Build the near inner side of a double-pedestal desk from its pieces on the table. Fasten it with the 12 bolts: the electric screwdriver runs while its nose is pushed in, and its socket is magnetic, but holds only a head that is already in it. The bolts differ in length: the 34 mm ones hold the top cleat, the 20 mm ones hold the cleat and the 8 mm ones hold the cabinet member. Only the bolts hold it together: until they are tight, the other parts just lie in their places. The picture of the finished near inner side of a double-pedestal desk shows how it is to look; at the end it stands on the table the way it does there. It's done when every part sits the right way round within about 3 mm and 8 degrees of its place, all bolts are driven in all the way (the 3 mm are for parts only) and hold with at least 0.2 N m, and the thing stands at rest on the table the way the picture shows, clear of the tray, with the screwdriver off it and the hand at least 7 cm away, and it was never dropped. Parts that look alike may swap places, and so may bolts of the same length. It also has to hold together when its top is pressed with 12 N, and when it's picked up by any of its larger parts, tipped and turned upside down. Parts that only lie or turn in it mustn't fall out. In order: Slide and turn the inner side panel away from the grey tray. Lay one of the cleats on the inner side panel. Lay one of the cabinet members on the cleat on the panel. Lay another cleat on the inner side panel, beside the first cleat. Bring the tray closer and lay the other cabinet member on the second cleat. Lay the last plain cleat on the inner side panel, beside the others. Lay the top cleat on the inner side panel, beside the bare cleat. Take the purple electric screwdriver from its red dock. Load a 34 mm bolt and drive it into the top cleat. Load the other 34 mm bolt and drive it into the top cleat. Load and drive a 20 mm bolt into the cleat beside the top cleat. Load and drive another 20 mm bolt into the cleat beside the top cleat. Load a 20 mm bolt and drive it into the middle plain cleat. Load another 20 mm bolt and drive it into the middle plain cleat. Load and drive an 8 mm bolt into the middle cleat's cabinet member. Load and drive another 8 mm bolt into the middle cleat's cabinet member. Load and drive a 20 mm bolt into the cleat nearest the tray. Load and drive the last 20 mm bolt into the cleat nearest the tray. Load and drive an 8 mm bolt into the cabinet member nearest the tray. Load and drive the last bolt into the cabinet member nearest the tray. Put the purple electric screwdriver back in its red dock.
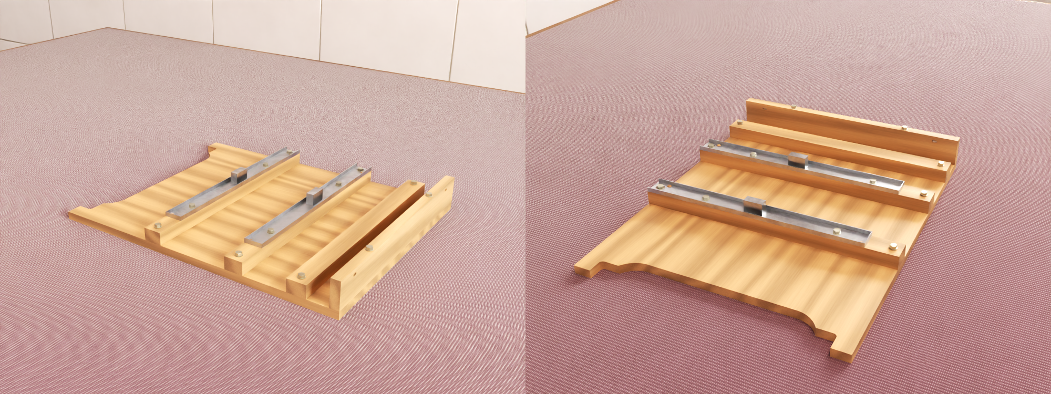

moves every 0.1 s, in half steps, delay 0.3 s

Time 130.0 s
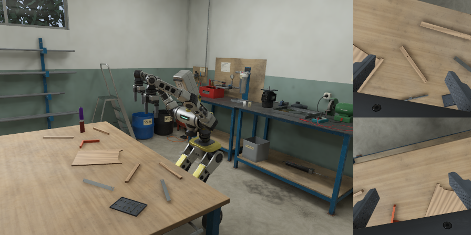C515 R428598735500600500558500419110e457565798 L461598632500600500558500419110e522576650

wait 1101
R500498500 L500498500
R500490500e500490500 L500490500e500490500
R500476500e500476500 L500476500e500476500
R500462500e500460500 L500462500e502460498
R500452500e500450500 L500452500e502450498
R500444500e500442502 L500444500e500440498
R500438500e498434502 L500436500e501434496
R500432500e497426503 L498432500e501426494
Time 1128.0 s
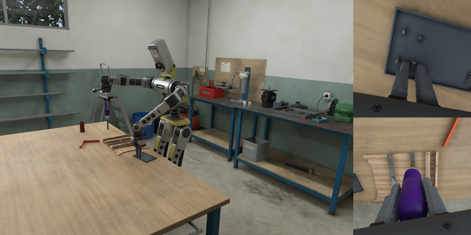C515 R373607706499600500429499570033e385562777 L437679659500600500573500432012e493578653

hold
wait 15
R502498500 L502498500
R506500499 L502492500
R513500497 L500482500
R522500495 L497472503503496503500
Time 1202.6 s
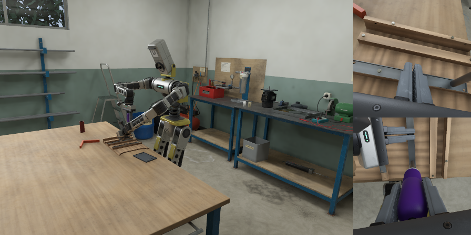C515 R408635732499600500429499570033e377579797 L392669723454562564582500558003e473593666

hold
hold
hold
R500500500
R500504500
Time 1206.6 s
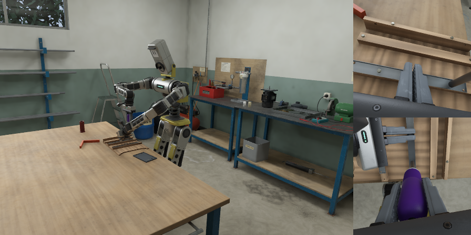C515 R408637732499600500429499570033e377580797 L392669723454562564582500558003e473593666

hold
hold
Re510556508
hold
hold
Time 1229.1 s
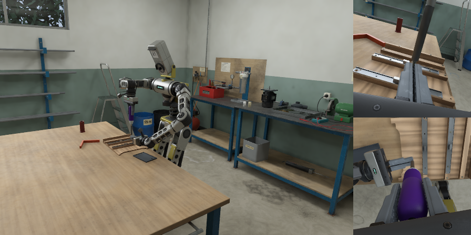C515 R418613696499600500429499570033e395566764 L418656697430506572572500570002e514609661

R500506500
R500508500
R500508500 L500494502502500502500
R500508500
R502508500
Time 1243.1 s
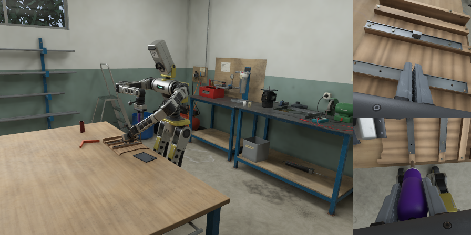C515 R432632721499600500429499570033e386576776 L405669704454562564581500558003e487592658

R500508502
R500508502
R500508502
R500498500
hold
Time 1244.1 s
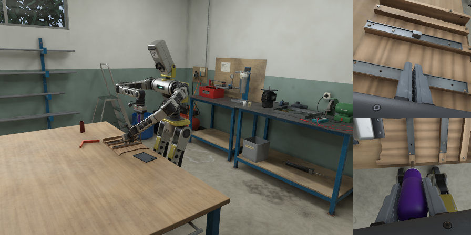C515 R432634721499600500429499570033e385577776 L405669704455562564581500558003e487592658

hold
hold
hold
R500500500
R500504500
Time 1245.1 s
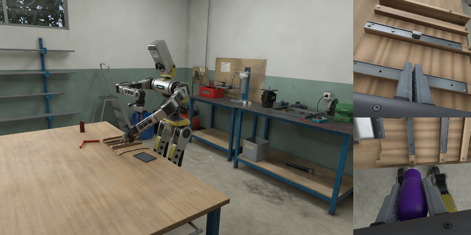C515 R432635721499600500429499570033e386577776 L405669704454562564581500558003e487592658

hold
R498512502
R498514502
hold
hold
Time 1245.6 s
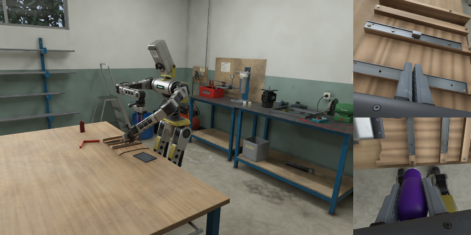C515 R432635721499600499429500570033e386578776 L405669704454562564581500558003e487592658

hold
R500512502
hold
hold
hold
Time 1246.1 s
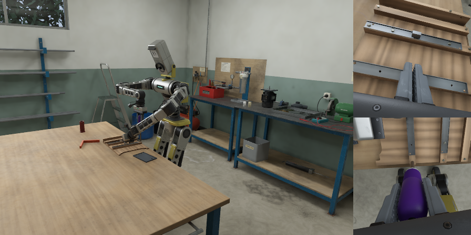C515 R432636721499600499429500570033e386578776 L405669704454562564581500558003e487592658

R498514502
hold
hold
hold
R500514502
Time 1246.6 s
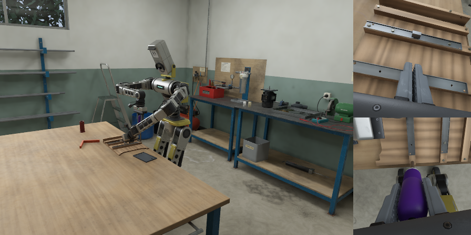C515 R432636721499600499429500570033e386578776 L405669704454562564581500558003e487592658

hold
hold
R498514502
hold
hold
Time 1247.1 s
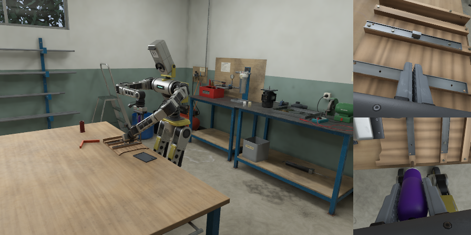C515 R432636721499600499429500570033e386578776 L405669704454562564581500558003e487592658

R500514502
hold
hold
R498514502
hold
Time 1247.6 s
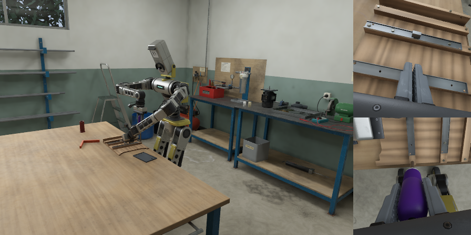C515 R432636721499600499429500570033e386578776 L405669704454562564581500558003e487592658

hold
hold
hold
hold
hold
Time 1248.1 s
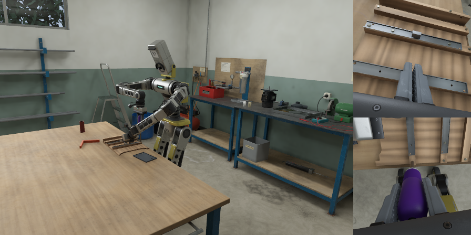C515 R432636721499600499429500570033e386578776 L405669704454562564581500558003e487592658

hold
R500514500
hold
hold
R498512502
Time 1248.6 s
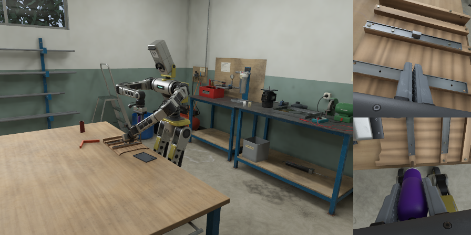C515 R432637721499600499429500570033e386578776 L405669704454562564581500558003e487592658

hold
hold
R500512502
R500514502
hold
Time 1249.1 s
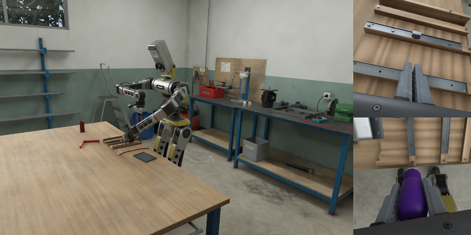C515 R432637721499600499429499570033e386578776 L405669704454562564581500558003e487592658

hold
hold
hold
R498514502
hold
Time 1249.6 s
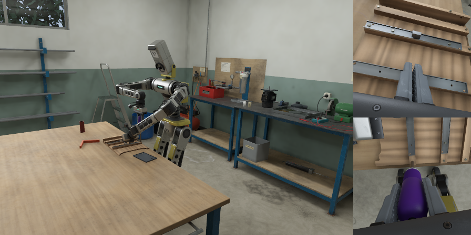C515 R432637721499600499429499570033e386578776 L405669704454562564581500558003e487592658

hold
hold
hold
hold
hold
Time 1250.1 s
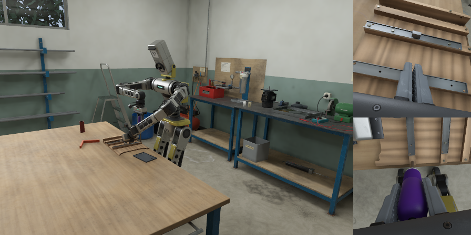C515 R432637721499600499429500570033e386578776 L405669704454562564581500558003e487592658

Re505540505
hold
hold
hold
hold
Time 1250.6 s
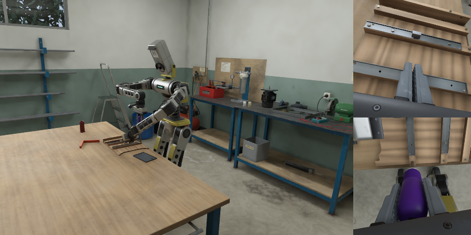C515 R432637721499600499429499570033e386583776 L405669704454562564581500558003e487591658

hold
hold
hold
hold
hold
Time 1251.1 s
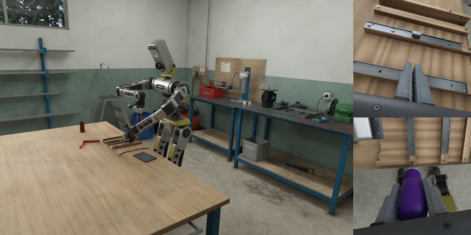C515 R432637721499600499429500570033e386583776 L405669704454562564581500558003e487592658

hold
hold
hold
hold
hold
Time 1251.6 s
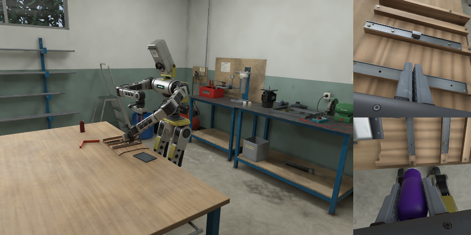C515 R432637721499600499429500570033e386583777 L405669704454562564581500558003e487592658

hold
hold
hold
hold
hold
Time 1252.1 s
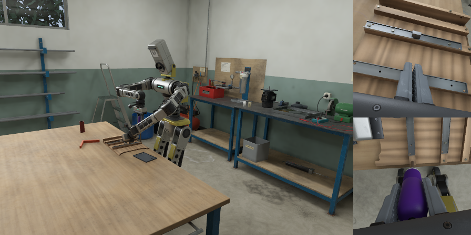C515 R432637721499600499429500570033e386583777 L405669704454562564581500558003e487592658

hold
hold
hold
hold
hold
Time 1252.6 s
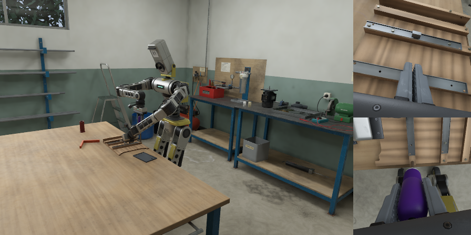C515 R432637721499600499429500570033e386583776 L405669704454562564581500558003e487592658

hold
hold
hold
hold
hold
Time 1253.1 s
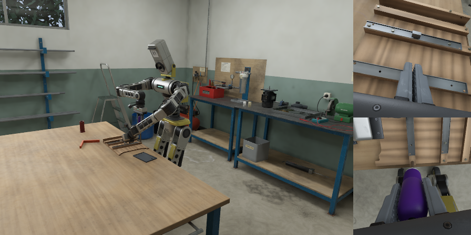C515 R432637721499600499429500570033e386583776 L405669704454562564581500558003e487592658

hold
hold
L500502500
L500504500
R500512502 L500506500
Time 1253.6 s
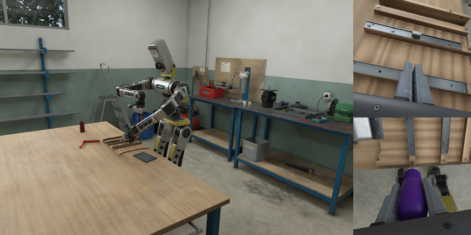C515 R432637721499600499429500570033e386583777 L405669704454562564581500558003e487592658

R500508502 L500506498
R500504502
R498500502 L500504498
R498496502
R498492502
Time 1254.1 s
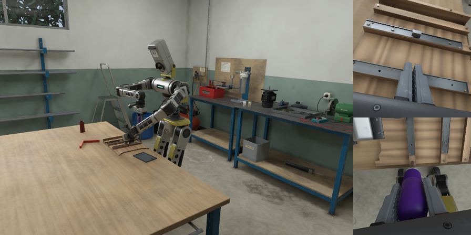C515 R432637721499600499429500570033e386582776 L405669704454561564581500558003e487592658

R500490500 L500504500
R500482500
R500476500
R500472500
R500462500 L500500500
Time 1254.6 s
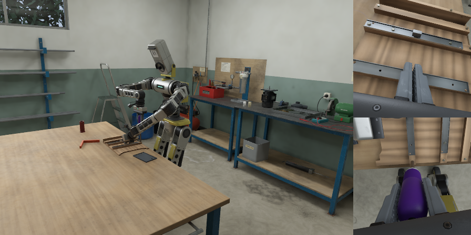C515 R432635721499600499429500570033e386581776 L405669704454561565581500558003e487592658

R500450500 L502492498498498498500
R500444498 L508478494499494494500
R502444500 L518468486501488486505
R500444500 L536464469501478469500
R500444500 L553468455502466455500
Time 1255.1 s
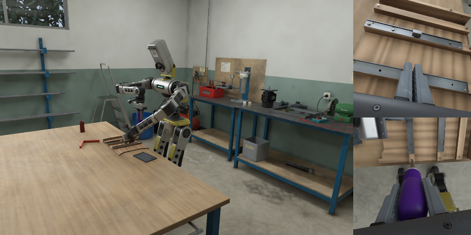C515 R432625721499600500429499570033e386576776 L406668703454562564581499559003e488590657

R500446500e500454498 L566476443502456447500e520408484
R500452500e502446500 L573486439500450445503e527422490
R500464498 L576496435498446446500e530436492
R500478500 L576504435495442448503e531448497
R500488500 L576504435493440451500
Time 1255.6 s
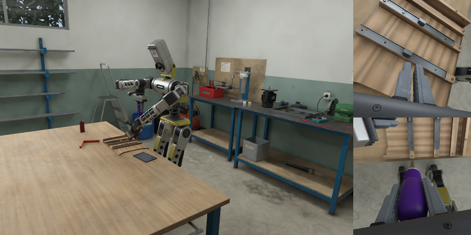C515 R432611721499600500429499570033e386565775 L418660693462576552556474579008e493569653

L578508434492438453500
L578506434489438457500
L583514432486436460500
L578518434484434464500
L576524437481432467500
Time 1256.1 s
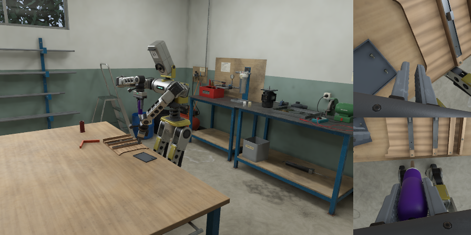C515 R432607721499600499429499570033e386564775 L439661675477592531492467594011e504559652

L569530440479434473500e540528495
L561536448481442477500e536538496
L546540461485458484500e517538498
L528540477490474490500e504534499
L510528490495488495500
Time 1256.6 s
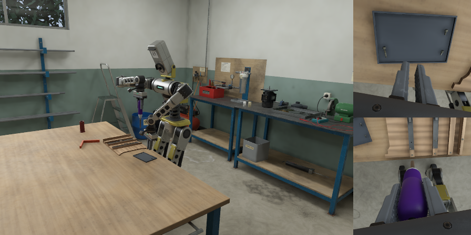C515 R432607721499600500429499570033e386562775 L459667659494600507433491574011e516565650

L503520497e498518500
L498508500
hold
hold
hold
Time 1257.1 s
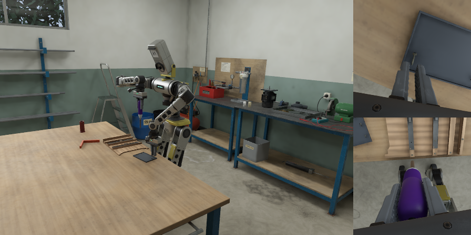C515 R432607721499600500429499570033e386564775 L464675654501600500421500562011e516571650

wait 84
L500502498
L498504498497500497500
L495506495495500495500e488510499
Re500494500 L492508490492500492500
L492508490492498492500e480514500
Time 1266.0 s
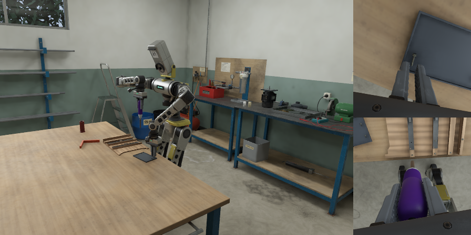C515 R432607721499600500429499570033e386564775 L464675654501600500422500562011e516571650

Re500494500 L494508492493500494500
L499512496497500495500e498522502
L497506497
L504510501e508518502
L498504500
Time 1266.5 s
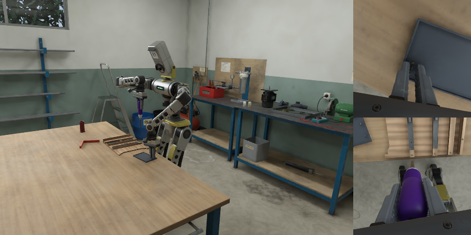C515 R432607721499600500429499570033e386563775 L462677652507600494422509562011e511574650

Le506510501
L500502500
hold
hold
L500502500500500500497
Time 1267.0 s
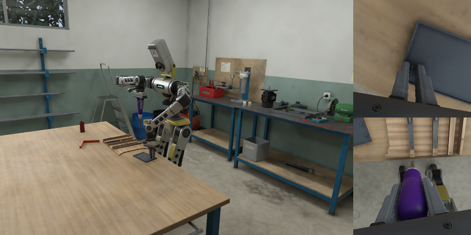C515 R432607721499600500429499570033e386562775 L462679652507600494422510561011e512577651

L500502500500500500507
L498502502500500500497
L500502500500500500497
L498502502
hold
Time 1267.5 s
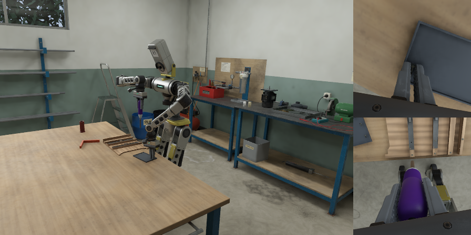C515 R432607721499600500429499570033e386562775 L462679652508600494421510561008e512577651

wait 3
L495500505
L492500506e502510500
L492500508
L497500505500500500505
hold
hold
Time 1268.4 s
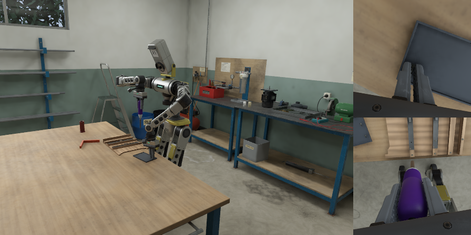C515 R432607721499600500429499570033e386563775 L461679653508599493421510561006e512578651

hold
L500500500502500502500
L502500502503500505500
L503502503505500505500
L505504505506500508500
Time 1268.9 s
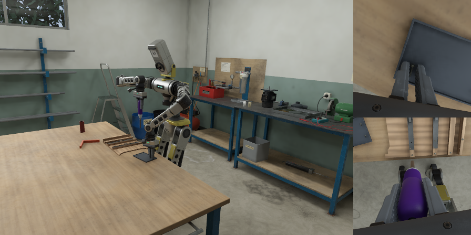C515 R432607721499600500429499570033e386563775 L461679653507600494421509561011e512578651

L505504505506500508500
L507504506507500506500
L505504505505500503500
hold
hold
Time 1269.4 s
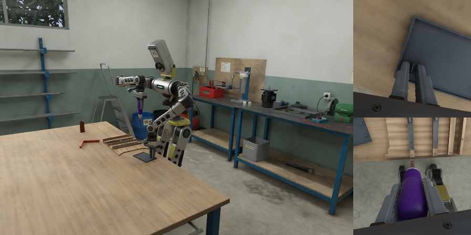C515 R432607721499600500429499570033e386563775 L461679654501600499421501561011e517578651

hold
L502502500500502500497
hold
L502502500500500500500
L500502500500500500497
hold
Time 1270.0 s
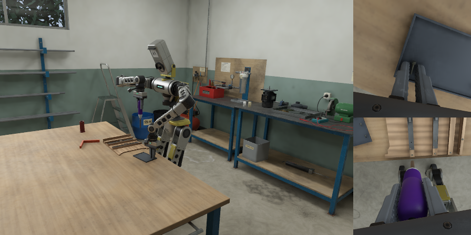C515 R432607721499600500429499570033e386563775 L462679654500600500421500562009e517578651

hold
hold
hold
hold
hold
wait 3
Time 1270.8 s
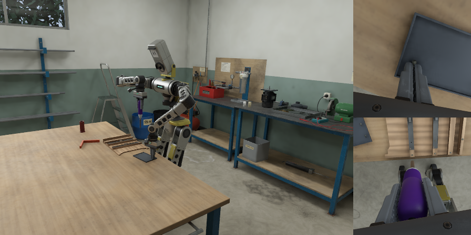C515 R432607721499600500429499570033e386563775 L462679654500600500421500562001e518578651

hold
hold
hold
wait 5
R498498498 L500494500
R497500495 L498486500
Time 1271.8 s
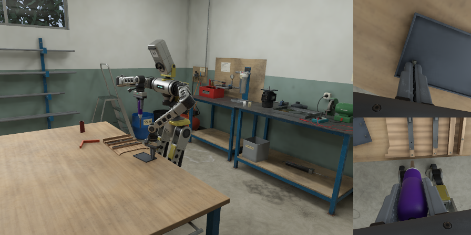C515 R432607721499600500429499570033e386563775 L462679654500600500421500562001e518578651

R496500491 L494476501502502502500
R494500488 L492470506505508505500
R493500484 L484466515510516512500
R490502481 L474466525514526518500
R488502481 L465472535517536526500
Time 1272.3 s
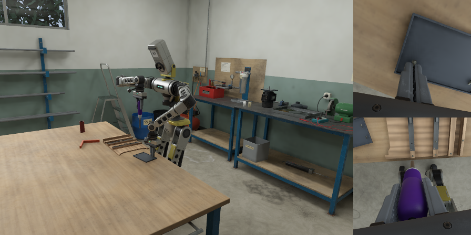C515 R431607719499600500429499570033e386563775 L461675655498600502423498564001e520577651

R486502480 L457478544521544535500
R486502478 L453484547521548542500
R487502477 L450486550521550546500
R487502477 L450486550517550551500
R488502479 L448486548514548554500
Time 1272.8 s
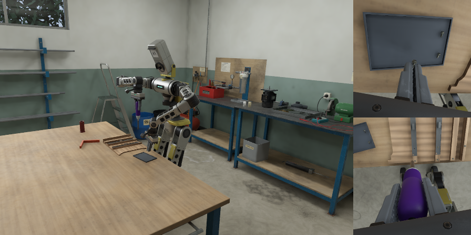C515 R428608714499600500429499570033e387563773 L453668663479596520448472581002e524576651

R488502479 L449486546512546558500
R489504477 L450484548509542559500
R487504477 L450482550506538563500
R488504479 L450482550504536566500
R488502479 L450482548501532568500
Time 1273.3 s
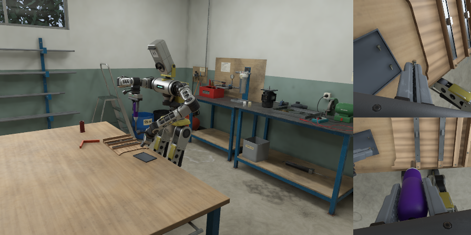C515 R424609708499600500429499570033e389564770 L438664678450571550512449585002e526586653

R488504479 L453480547501526570500
R488504479 L455478545499522569500
R488502481 L458480542497518567500
R489500483 L465484535497512559500
R491500486 L475488529497508549500
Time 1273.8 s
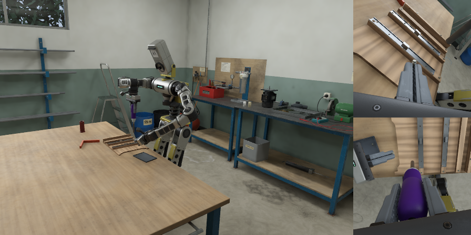C515 R421611702499600500429499570033e392564767 L425659690433532567560471574002e523604659

R494498488 L481492520498504534500
R497498493 L489494514500502520500
L494496507498502510500
R500498498 L497498503499500504500
L500500500
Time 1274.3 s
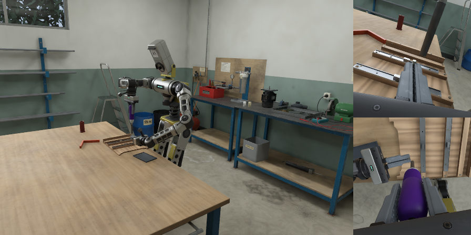C515 R419611698499600500429499570033e393564766 L418656697430507571571497570002e519615666

hold
hold
hold
hold
hold
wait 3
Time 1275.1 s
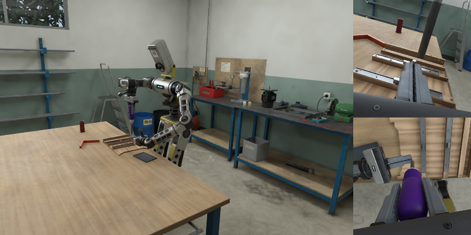C515 R419611698499600500429499570033e394564765 L418656697430506571571500570002e518616667

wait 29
R500498500
R497500495
R495502493
R496504491
R497504493
L500498500
R500502500
hold
R500502500
